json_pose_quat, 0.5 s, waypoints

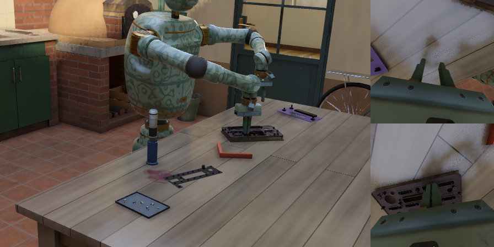R 518 -36 48, 0 0 -100, -70 -72 0, 2. L 426 286 112, 0 1 -100, -70 -72 0, 34. Base. Camera 1328 -1839 692, -51 81 -30, 84 54 5
{"right": {"position": [0.518, -0.036, 0.048], "rotation": [0.000, 0.926, -0.377, 0.001], "gripper": 0.002}, "left": {"position": [0.426, 0.286, 0.112], "rotation": [0.002, -0.926, 0.376, 0.003], "gripper": 0.034}, "base": [0.000, 0.000, 0.000]}

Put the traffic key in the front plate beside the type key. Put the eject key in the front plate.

{"right": {"position": [0.517, -0.036, 0.045], "rotation": [0.003, 0.926, -0.377, 0.005], "gripper": 0.004}, "left": {"rotation": [0.001, -0.926, 0.376, 0.003]}}
